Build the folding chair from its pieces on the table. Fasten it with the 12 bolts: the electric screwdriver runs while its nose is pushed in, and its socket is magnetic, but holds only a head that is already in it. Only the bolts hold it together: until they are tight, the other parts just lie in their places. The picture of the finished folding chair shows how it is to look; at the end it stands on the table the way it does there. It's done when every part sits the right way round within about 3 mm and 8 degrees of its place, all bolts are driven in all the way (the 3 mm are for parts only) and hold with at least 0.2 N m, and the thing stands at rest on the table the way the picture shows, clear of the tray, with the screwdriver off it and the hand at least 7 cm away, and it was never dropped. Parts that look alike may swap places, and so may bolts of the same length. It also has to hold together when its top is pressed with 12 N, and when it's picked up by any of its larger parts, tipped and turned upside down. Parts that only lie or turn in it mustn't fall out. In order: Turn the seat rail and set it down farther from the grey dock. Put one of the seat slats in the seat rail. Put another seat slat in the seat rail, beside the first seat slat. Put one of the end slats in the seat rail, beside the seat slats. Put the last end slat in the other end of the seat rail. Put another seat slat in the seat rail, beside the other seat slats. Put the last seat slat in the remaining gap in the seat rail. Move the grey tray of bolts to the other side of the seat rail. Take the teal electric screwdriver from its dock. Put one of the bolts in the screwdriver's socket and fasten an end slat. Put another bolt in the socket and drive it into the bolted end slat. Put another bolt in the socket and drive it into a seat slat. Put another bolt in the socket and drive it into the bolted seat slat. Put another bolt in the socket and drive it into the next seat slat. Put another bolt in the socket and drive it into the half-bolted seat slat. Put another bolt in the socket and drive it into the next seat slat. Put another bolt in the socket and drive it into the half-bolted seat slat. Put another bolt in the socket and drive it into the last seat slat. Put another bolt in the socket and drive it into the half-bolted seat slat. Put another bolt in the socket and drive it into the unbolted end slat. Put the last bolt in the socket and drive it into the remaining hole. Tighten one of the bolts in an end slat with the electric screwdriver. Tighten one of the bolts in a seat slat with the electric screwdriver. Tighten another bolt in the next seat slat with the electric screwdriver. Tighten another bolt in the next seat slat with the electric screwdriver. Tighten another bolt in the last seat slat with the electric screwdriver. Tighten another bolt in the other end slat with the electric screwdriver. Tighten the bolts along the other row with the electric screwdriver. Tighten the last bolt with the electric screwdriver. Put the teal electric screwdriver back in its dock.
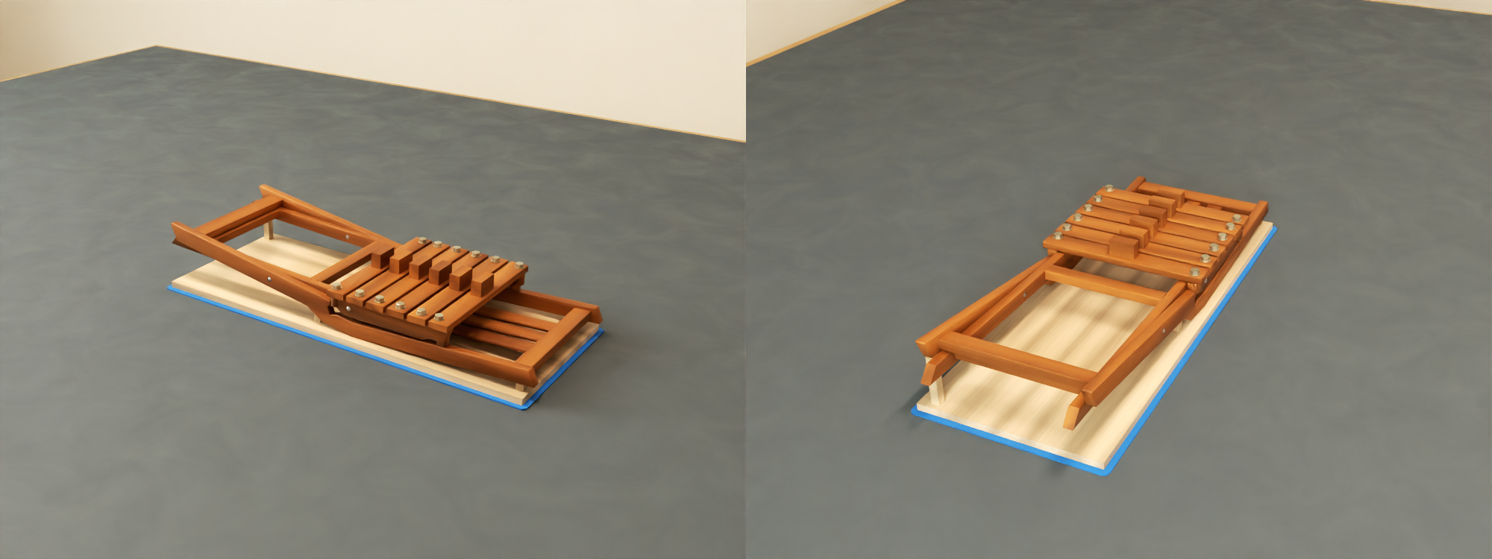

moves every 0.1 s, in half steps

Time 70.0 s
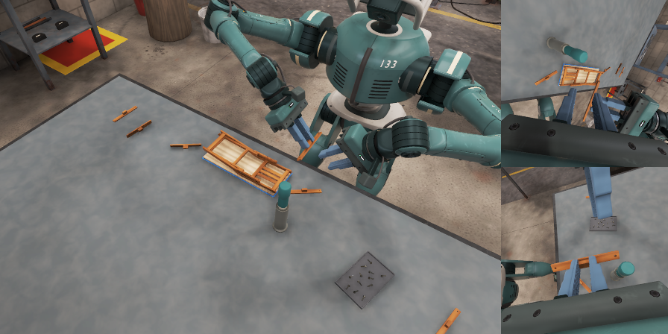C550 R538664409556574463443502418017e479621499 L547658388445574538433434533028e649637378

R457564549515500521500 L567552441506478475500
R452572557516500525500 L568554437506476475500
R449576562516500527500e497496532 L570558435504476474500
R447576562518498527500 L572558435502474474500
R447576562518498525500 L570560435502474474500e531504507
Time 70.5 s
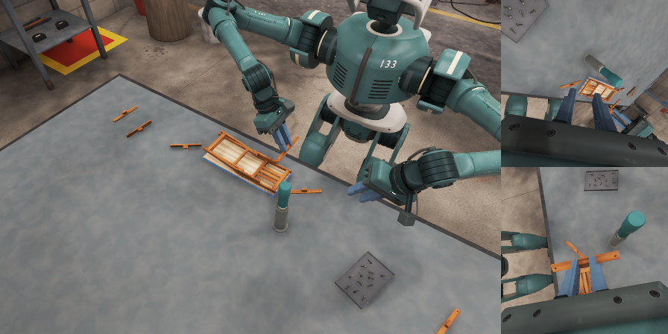C550 R525682424538589475443501418017e477621506 L565672372455584531415450514028e660640379

R445578561518500525500 L568562435502472474500
R445576561518500527500 L570560435500472476500
R447574562518500527500e491516515 L570558437500472476500
R447574562518500527500e485532516 L572558435500472476500
R447574560518500525500e483542515 L570558437500472478500
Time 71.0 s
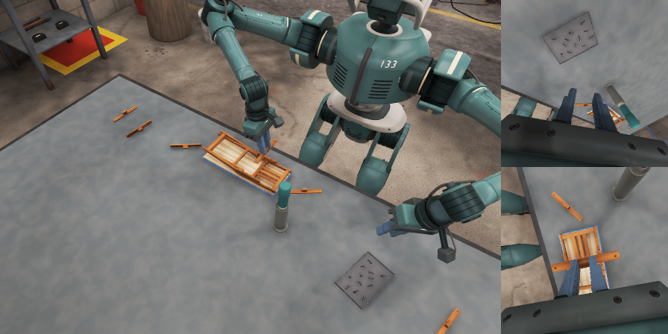C550 R511702440516598489443500418017e475625511 L584688355468592523405470490028e666642380

R452572555516500523500e485544514 L570558435498472477500
R462564546513500520500 L570556435496470479500
R472556534509500516500e491536507 L570554435496470479500
R480546523506500511500 L572556433495470481500
R490532510503500505500e494528501 L570558435495470481500
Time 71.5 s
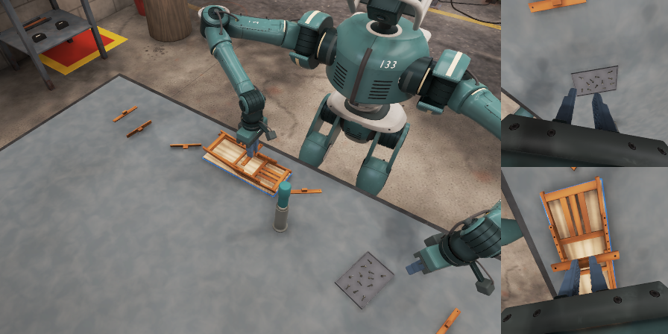C550 R502718450500600500443500418017e472635514 L602703338481597514407487466028e668645381

R495518503 L568556437493470481500
L570558435491468480500
L568558437491470482500
L565558442493472484500
L555556451492476486500
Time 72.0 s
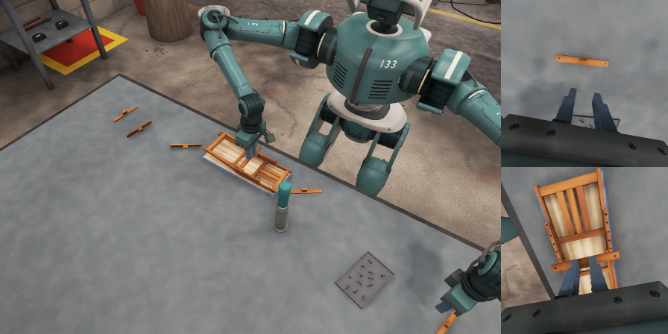C550 R501720451500600500443500418017e472637514 L620718322495600505419499442028e665650380

L541550464493482491500
L526544476495488495500
L512532488496494497500
L505522495
L500510498
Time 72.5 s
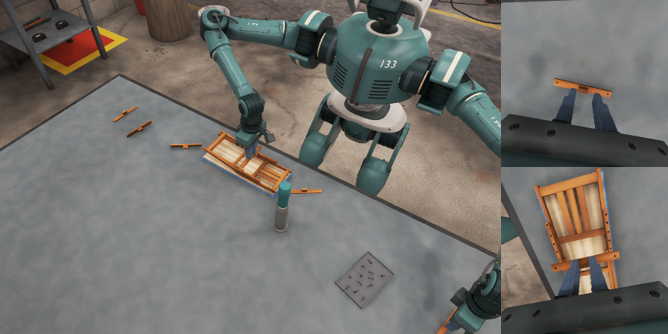C550 R501720451500600500443500418017e472637514 L627728316500600501425500434028e662654379

hold
hold
hold
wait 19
R500502500
R502506498
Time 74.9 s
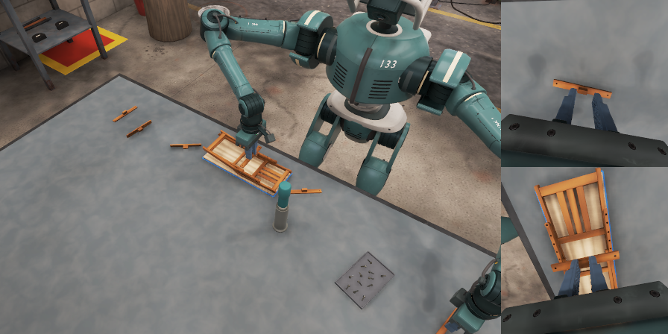C550 R501720451500600500443500418017e472637514 L627728316500600500425500434028e662654379

R502512498
R502518500
R500520500
R500520498
R500516498
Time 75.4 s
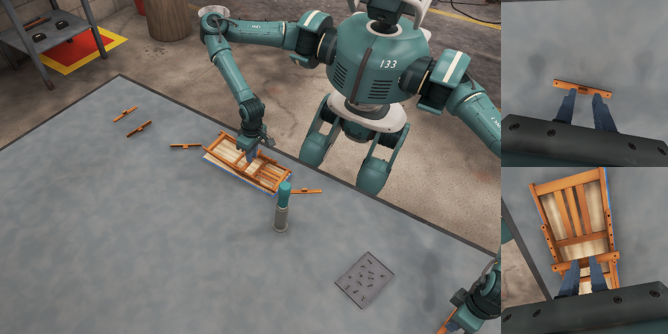C550 R502725450500600500443500418017e471639512 L627728316500600500425500434028e662654379

R500512498
R500508498
hold
R500502500
hold
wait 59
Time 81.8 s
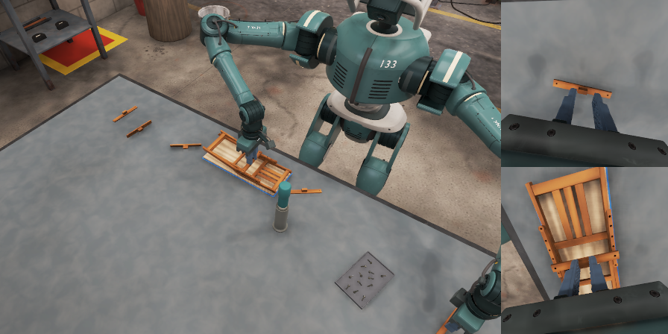C550 R502726450500600500443500418017e471640511 L627728316500600500425500434028e662654379

R500502500500500500515
R500502500500500500509
R500500500
hold
hold
R500494500 L500504502
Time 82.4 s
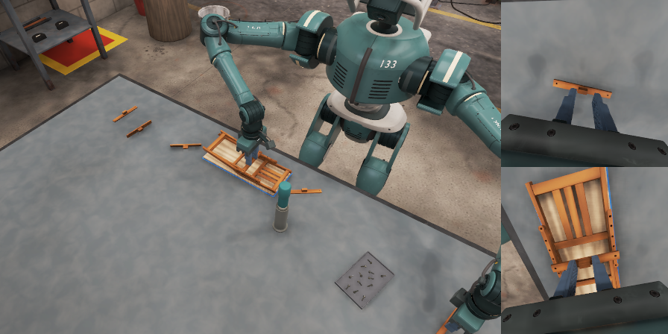C550 R502727450500600500443500418026e471640511 L627728316500600500425500434028e662654379

R498486500 L501508504
R493474505 L501514504
R484466511 L501518504500502500500
R468462523 L499522504
R450460532 L500522502e492502499
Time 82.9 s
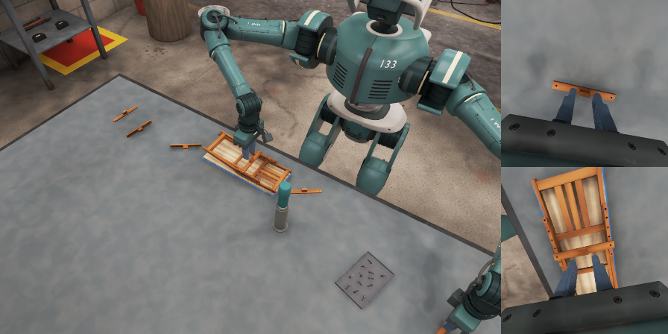C550 R498720453500600500443500418026e471638517 L627732317500600501424500435028e662656379

R436466544e502514584 L500518502
R424476554 L500512502
R414486562 L500508500
R410488562 L498498498500500500484
R410496562
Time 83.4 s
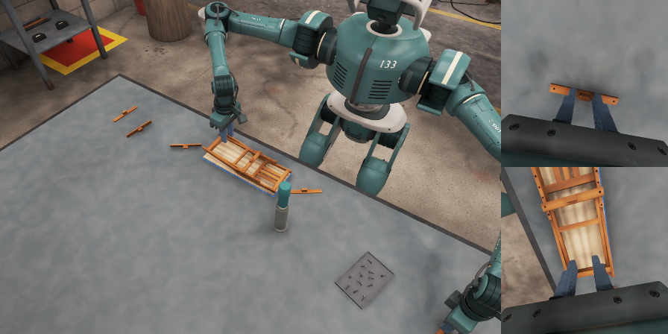C550 R478714467500600500443500418026e474643540 L627735317500600501424500435027e662657379

R411498560
R412496560
R417496559
R424496554
R431496547 L500500500500500500495
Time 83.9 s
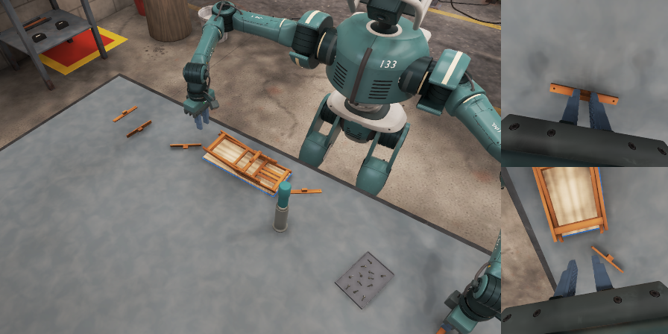C550 R456713482501600500443500418026e478648553 L627735317500600501424500435017e661657379

R449496536
R468496523
R482498511
hold
hold
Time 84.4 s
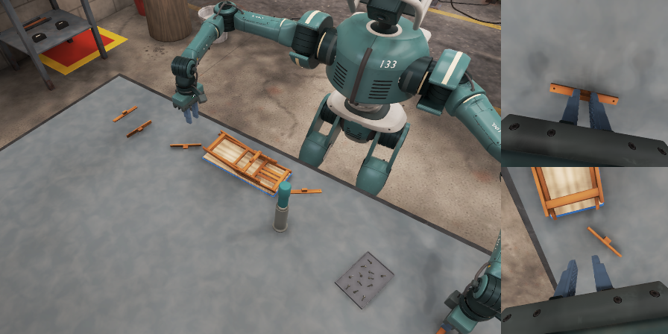C550 R448712487500600500443500418026e479649555 L627735317500600501424500435017e661657379

hold
hold
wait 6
L500496500
L500490500
L500476500
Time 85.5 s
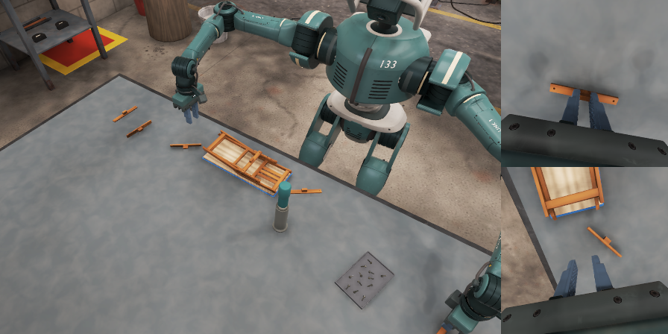C550 R448712487500600500443500418026e479649555 L627734317500600501424500435017e662657379

L500464500e508476501
L500450502
L500440500
L500438500
L500444502
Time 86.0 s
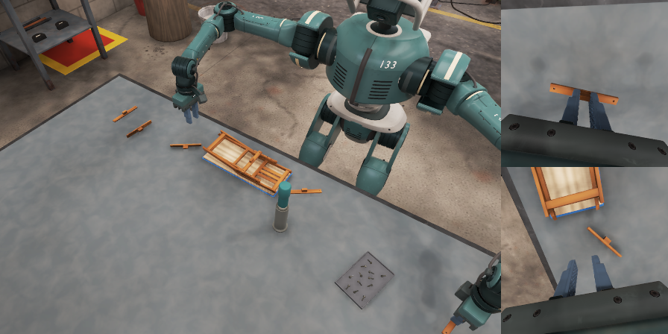C550 R448712487500600500443500418026e479650555 L627720317500600501424500435017e665650380

R500500500 L500458502
L500472500
L500486498
hold
L500500500
hold
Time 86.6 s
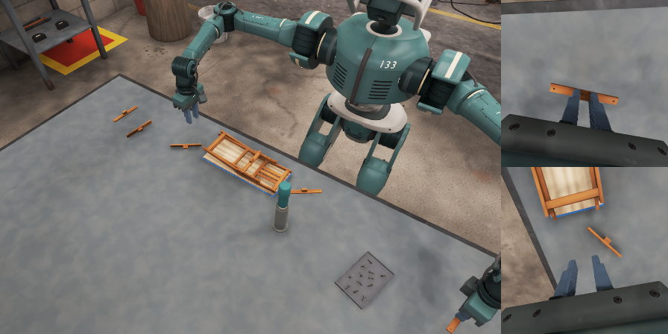C550 R448712487500600500443500418026e479650555 L627715317500600501424500435017e665648380

hold
B500498500
B500494500
B500489500
B500484500
B500479500
